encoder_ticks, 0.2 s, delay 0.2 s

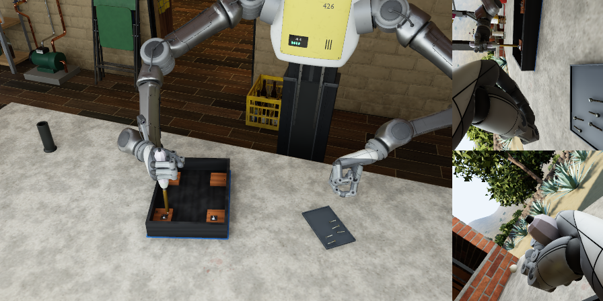R joints 47 53 -77 66 30 51 130, 721 -226 226, -13 99 5, 99 12 4, 0, tips 23 66 114, 22 44 69, 6 43 69, -11 40 64. L joints 29 63 -63 119 10 -23 -8, 598 189 123, 74 0 -67, -5 100 -5, 0, tips 19 -47 122, 20 -54 123, 7 -48 70, -11 -46 62. Torso joints 756. Base. Camera 1455 127 863, -77 -25 -59, -32 95 0
2586,2652,1173,2796,2389,2627,3530,0,23,66,114,22,44,69,6,43,69,-11,40,64,2376,2760,1336,3406,2161,1785,1952,0,19,-47,122,20,-54,123,7,-48,70,-11,-46,62,756,0,0,2048

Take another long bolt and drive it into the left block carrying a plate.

2588,2647,1168,2781,2387,2635,3531,0,24,69,112,23,51,62,5,47,66,-11,47,57,2376,2760,1336,3406,2161,1785,1952,0,21,-66,112,24,-37,112,7,-48,70,-11,-46,63,756,0,0,2048
